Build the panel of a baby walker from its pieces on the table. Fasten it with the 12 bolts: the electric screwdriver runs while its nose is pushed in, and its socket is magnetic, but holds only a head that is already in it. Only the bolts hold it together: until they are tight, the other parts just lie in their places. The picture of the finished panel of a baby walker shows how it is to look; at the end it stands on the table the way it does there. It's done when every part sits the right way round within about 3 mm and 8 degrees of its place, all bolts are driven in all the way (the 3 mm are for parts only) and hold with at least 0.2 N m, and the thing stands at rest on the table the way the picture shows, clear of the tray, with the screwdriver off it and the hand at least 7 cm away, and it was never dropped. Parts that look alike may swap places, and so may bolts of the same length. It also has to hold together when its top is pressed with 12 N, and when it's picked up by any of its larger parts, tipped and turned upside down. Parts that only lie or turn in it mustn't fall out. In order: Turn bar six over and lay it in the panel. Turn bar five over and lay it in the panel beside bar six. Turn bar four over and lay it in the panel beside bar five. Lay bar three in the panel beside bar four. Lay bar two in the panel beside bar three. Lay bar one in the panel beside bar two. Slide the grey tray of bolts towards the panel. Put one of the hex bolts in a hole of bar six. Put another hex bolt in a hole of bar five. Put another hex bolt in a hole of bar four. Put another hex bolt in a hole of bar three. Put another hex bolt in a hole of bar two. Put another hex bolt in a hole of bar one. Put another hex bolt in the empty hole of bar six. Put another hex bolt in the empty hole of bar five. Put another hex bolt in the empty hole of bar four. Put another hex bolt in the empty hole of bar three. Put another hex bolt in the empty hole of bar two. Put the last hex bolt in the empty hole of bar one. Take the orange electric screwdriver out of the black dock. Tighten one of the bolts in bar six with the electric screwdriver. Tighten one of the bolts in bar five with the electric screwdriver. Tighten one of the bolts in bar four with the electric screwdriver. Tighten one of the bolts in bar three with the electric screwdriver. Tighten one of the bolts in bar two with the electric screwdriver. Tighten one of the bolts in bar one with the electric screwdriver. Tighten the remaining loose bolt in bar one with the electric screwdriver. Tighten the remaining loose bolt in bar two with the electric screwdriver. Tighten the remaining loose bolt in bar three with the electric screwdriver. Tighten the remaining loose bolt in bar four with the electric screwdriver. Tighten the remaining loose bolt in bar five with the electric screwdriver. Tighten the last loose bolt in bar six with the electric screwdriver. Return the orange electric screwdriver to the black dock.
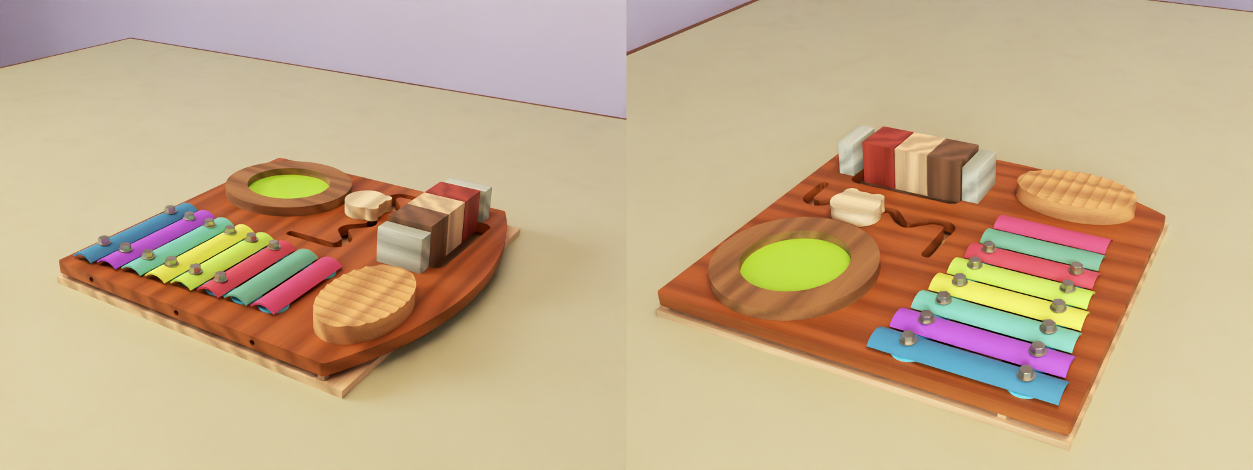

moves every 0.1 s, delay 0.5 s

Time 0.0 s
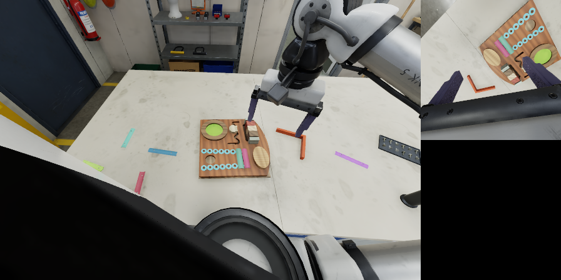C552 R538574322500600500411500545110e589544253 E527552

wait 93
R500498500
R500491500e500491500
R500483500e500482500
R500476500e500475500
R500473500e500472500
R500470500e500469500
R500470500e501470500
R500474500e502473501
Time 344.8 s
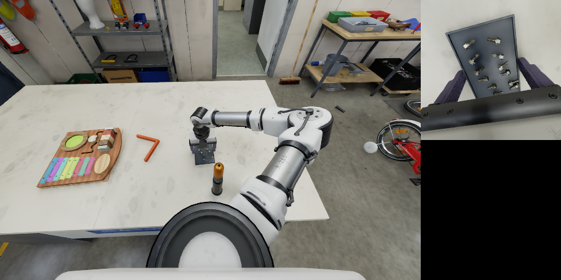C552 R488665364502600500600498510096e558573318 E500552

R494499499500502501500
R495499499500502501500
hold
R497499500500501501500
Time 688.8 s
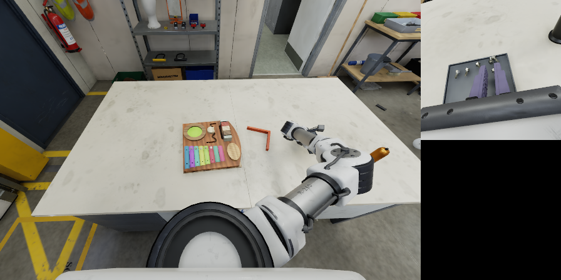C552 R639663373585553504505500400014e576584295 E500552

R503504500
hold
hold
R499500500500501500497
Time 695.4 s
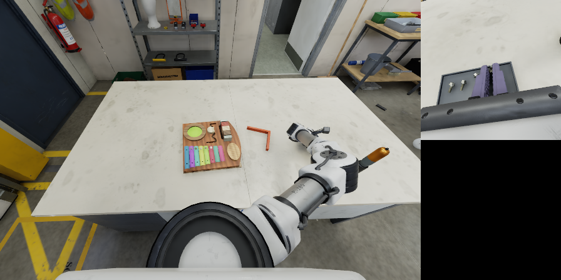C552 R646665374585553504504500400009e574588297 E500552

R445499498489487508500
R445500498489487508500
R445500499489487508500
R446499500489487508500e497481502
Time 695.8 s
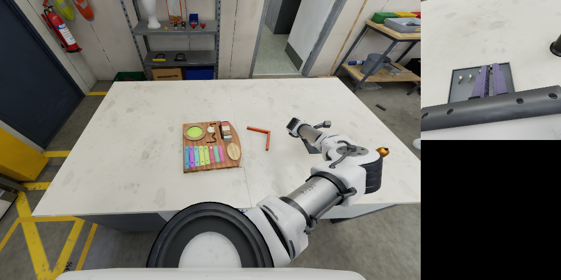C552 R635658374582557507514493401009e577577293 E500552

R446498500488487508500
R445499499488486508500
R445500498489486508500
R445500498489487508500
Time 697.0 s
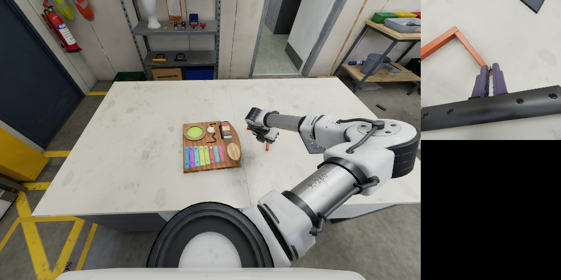C552 R567657372550585512570467437009e574560296 E500552

R447498497489487508500
R445497498489487508500
R443497499489487508500
R444499498489486508500
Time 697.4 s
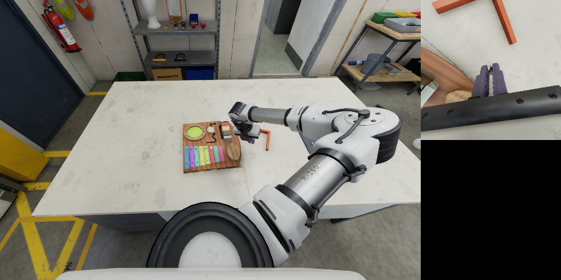C552 R540655371537593506586468460009e569559303 E500552

R446501497489487508500
R445500497489487508500
R444499497489487507500
R445497497489487507500
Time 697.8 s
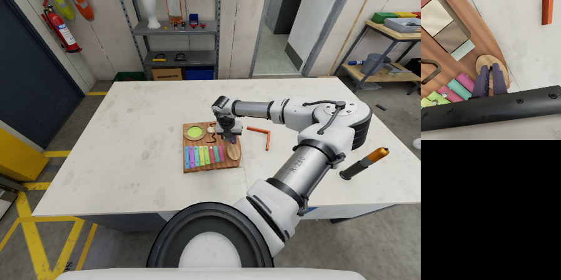C552 R520654370528596498594473479009e562561312 E500552

R446495497489487508500
R446496497490487508500
R448500497490487508500
R458507497492490506500
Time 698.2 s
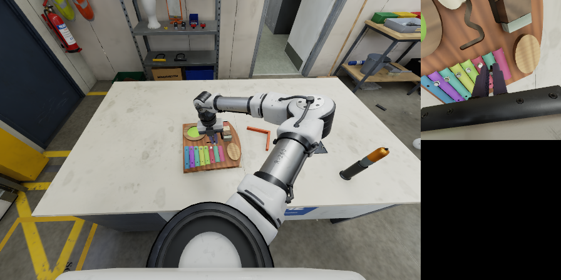C552 R497654369518597487598482502009e552566323 E500552

R472513497495494504500
R486516498498497502500
R495514499
R499509500
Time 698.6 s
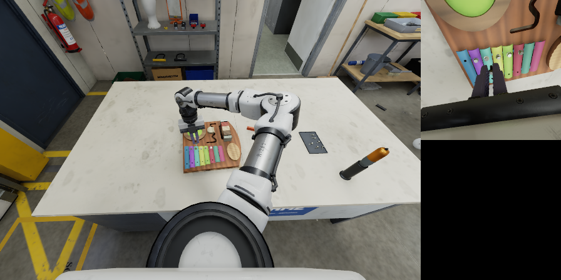C552 R474653368511596475597494523009e538572332 E500552

R501503500500500500500
R501500500
hold
hold
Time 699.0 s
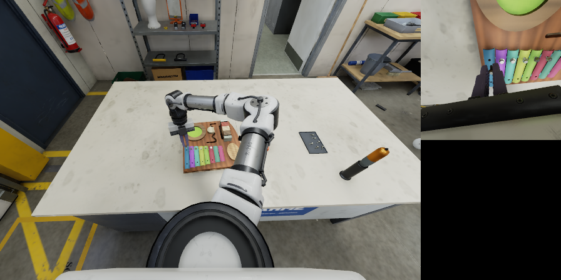C552 R466658367510595471596499529008e532577335 E500552

hold
hold
hold
hold
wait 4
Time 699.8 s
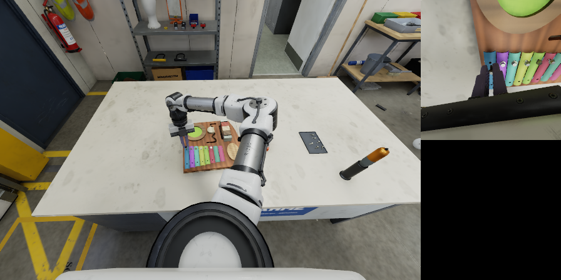C552 R466659367510595471596499529009e532577335 E500552

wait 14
R499502500
R499504501
R499504501
R499503501
R499502500
R500502500
R500503501
R499503501
R499503500
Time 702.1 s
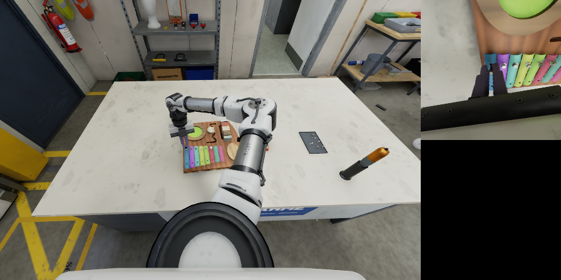C552 R466660367510595470596499529008e532578335 E500552

R500500500
hold
hold
hold
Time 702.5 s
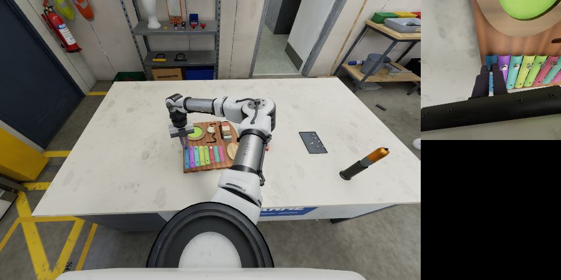C552 R466661367510595470596499529008e531579335 E500552

hold
hold
hold
hold
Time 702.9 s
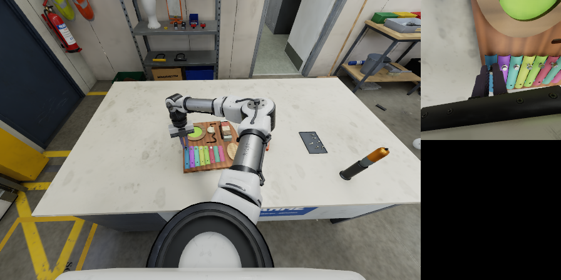C552 R466661367510595471596499529009e532579335 E500552

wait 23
R500498500
hold
hold
R501502499
R501503499
R501503500
R500502500
R500502500
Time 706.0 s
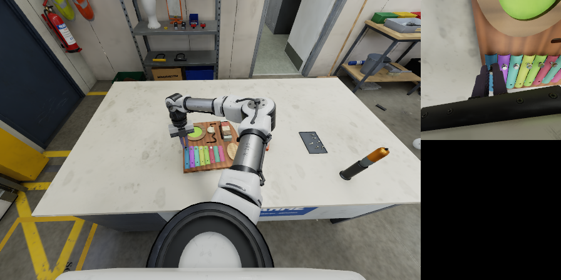C552 R466661367510595471596499529009e532578335 E500552

hold
R500501500
R499502499
hold
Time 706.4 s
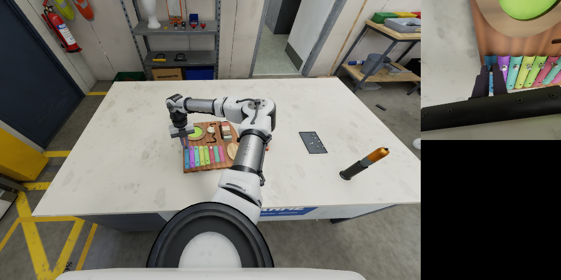C552 R466662367510595471596499529008e532579335 E500552

R500502500
hold
R500502501
R500502501
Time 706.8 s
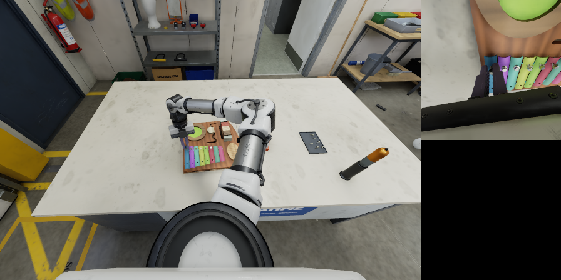C552 R466662367510595471596499529009e532579335 E500552

R500502500
hold
hold
hold
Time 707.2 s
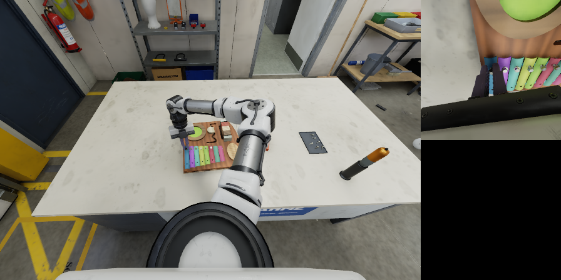C552 R466663367510595471596499529009e532580335 E500552

hold
hold
hold
hold
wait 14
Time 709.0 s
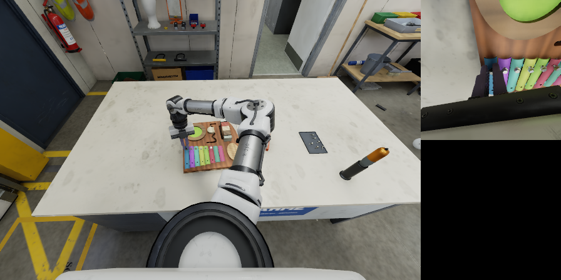C552 R466663367510595470596499529009e531580335 E500552

hold
hold
hold
hold
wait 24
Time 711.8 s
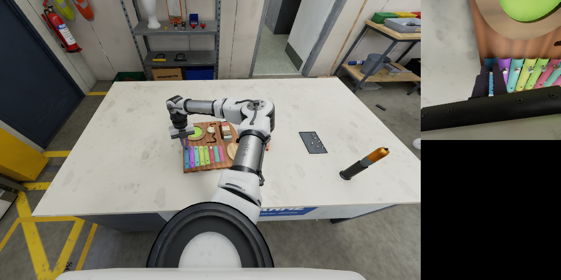C552 R466663367510595470596499529009e531580335 E500552

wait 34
R500500500500500500514
R500500500500500500505
hold
hold
hold
R500497500
R501492501
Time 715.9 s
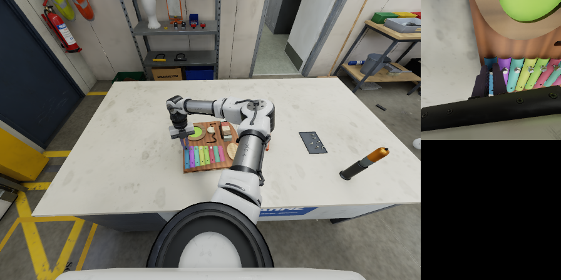C552 R466663367510595470596499529009e531580335 E500552

R501486501
R500481500
R500476500
R500473501
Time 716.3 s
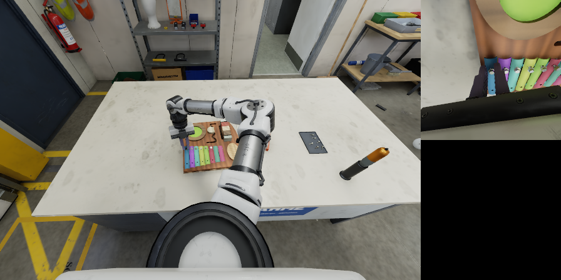C552 R466662367510595470596499529014e532579335 E500552

R500475501
R500482500
R500490499
hold
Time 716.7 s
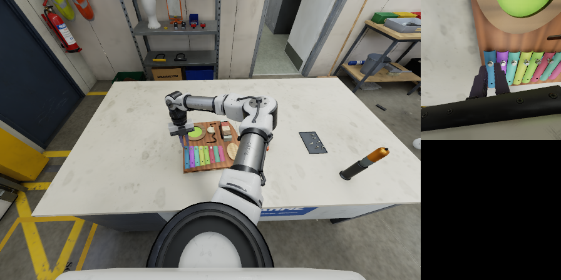C552 R466655367510595471596499529014e533575335 E500552

hold
hold
hold
hold
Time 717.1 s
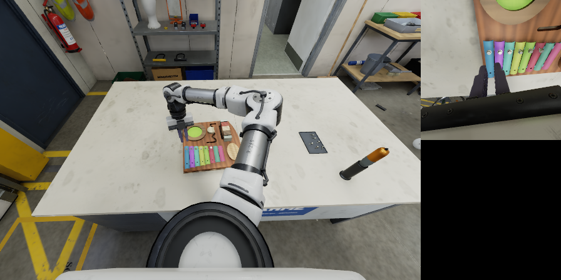C552 R466647367510595471596499529014e533571334 E500552

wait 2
B500498500
B501496500
R500500500 B501492500
B502488500
B502484500
B503481500
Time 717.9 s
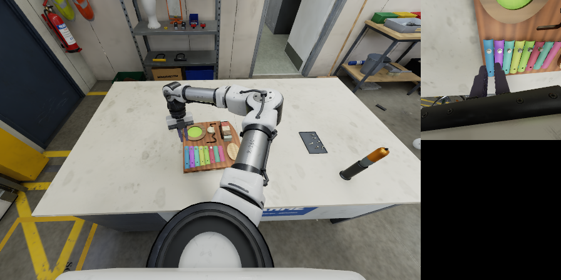C552 R466647367510595470596499529014e533571334 E500552

B503478500
B504474500
B504471500
B505469500
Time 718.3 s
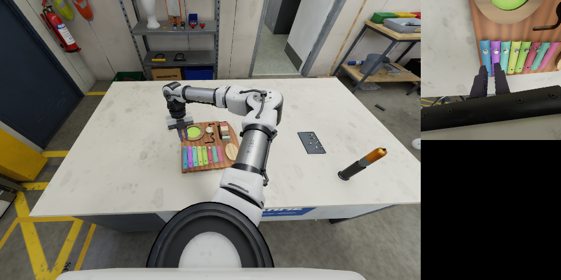C552 R466647367510595471596499529014e534571334 E500552

B505467500
B506464500
B506461500
B506459500
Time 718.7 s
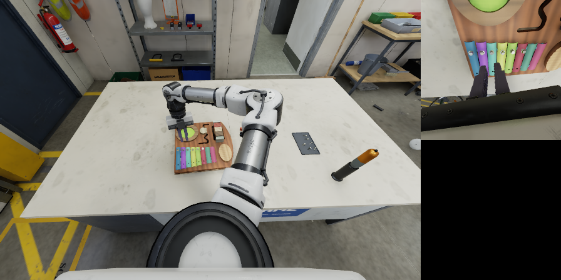C552 R466647367510595471596499529014e535571335 E500552

B506458500
B507456500
B507455500
B507454500
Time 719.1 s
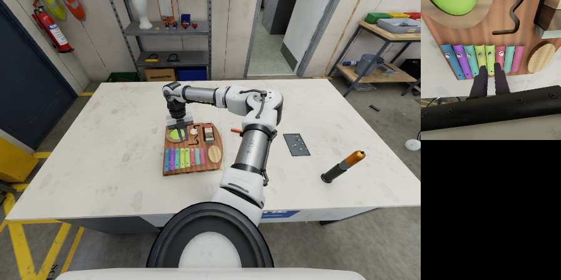C552 R466647367510595471596499529014e536571335 E500552

B507454500
B507453500
B507453500
B507454500
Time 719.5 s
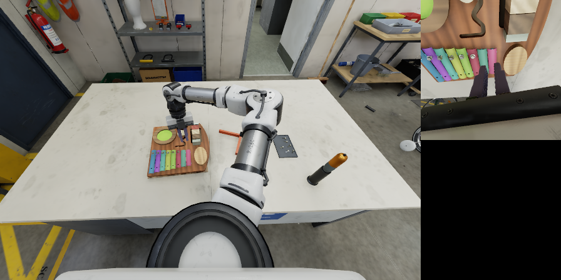C552 R466647367510595471596499529014e536571335 E500552

B507455500
B507455500
B507456500
B506457500
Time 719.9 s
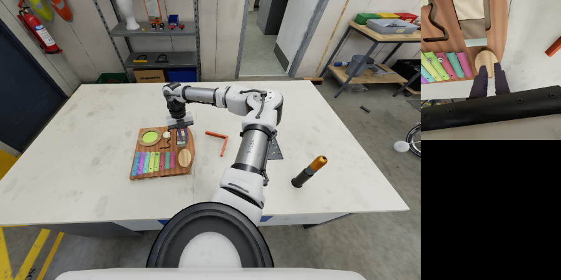C552 R466647367510595470596499529014e536571335 E500552

B506459500
B506461501
B506463500
B505466500
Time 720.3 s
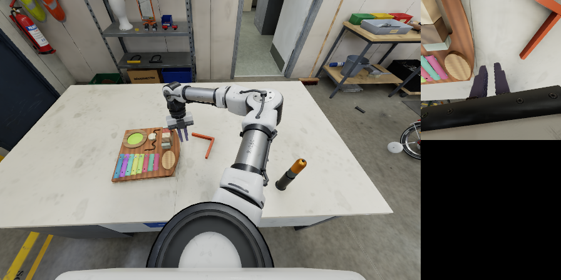C552 R466647367510595471596499529014e536571335 E500552

B505468500
B504471500
B504474500
B503477500
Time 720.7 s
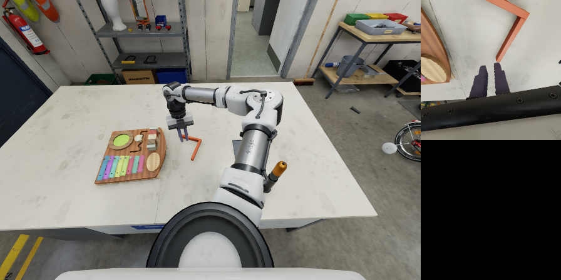C552 R466647367510595471596499529014e535571335 E500552

B503480500
B503484500
B502488500
B501491500
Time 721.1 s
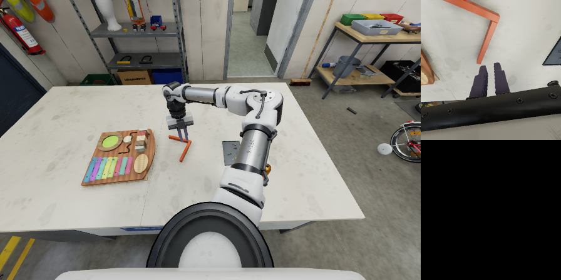C552 R466647367510595470596499529014e534571334 E500552

B501495500
hold
hold
hold
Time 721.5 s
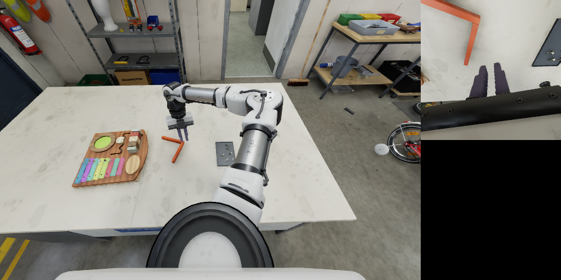C552 R466647367510595471596499529014e533571334 E500552

hold
hold
hold
hold
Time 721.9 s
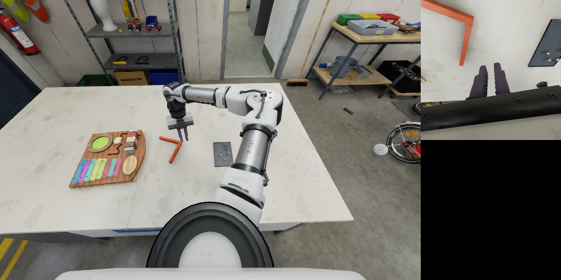C552 R466647367510595470596499529014e533571334 E500552

hold
hold
hold
hold
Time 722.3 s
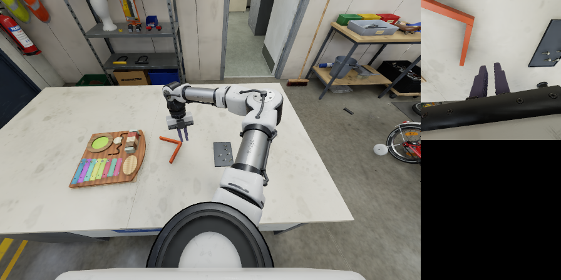C552 R466647367510595471596499529014e533571334 E500552

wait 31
R505499500502498502500
R513499501506496505500
R521498501509494508500
R526498501511492510500
R528498501512491511500
R528498501512491511500
R528499501512491511500
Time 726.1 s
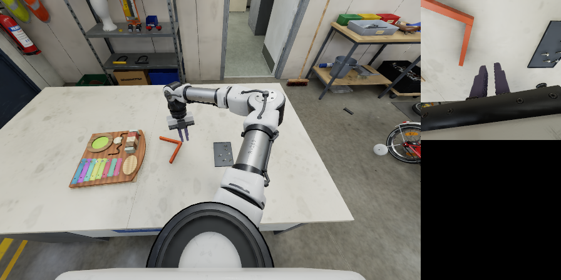C552 R469647367507596474595501531014e537570332 E500552

R527501501512491512500
R527502501512491512500
R527502500512491511500
R526502500512491511500
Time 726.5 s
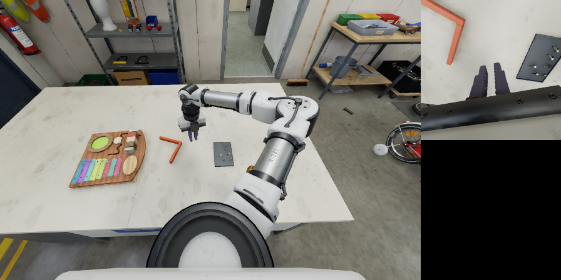C552 R480646368495599491590508544014e555570321 E500552

R525502499512491511500
R525504499512491511500
R524505499512491511500
R525505499512491512500
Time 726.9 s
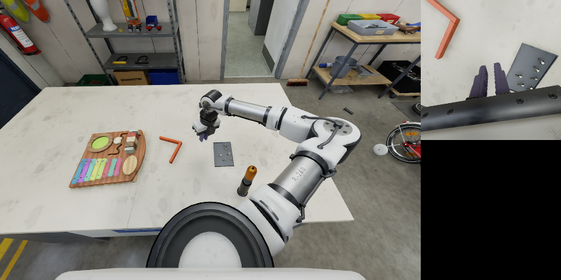C552 R491647368479597507581514557014e570575304 E500552

R526504499513491512500
R527506499513491511500
R526508499513491511500
R525509498512491511500
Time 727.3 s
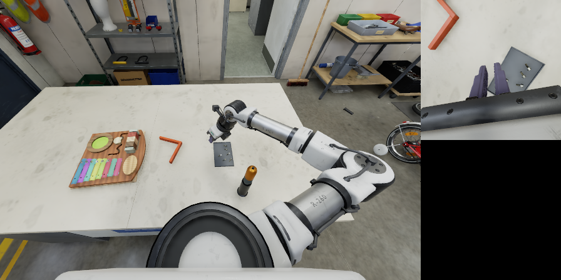C552 R502648367462590519570514570014e580584286 E500552

R526508496512491511500
R526509495512491511500
R526510495513491511500
R521515496511492510500
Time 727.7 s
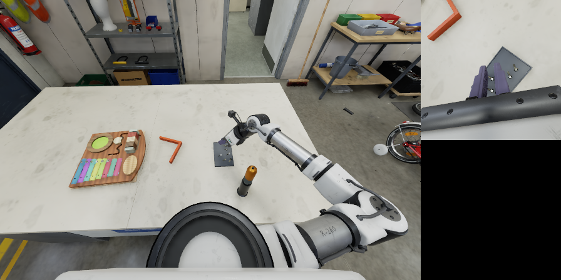C552 R512651367445578529558511581014e583598268 E500552

R514521498509493508500
R505521501505496505500
R498518503502498502500
R496511503
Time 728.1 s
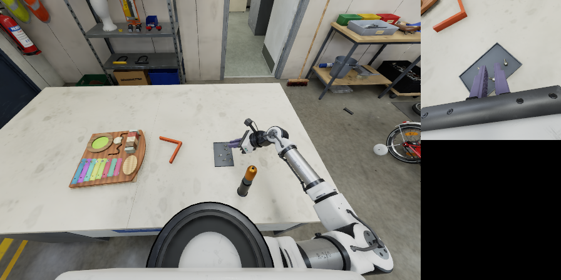C552 R525655364427560534544503590014e579614256 E500552

hold
hold
hold
hold
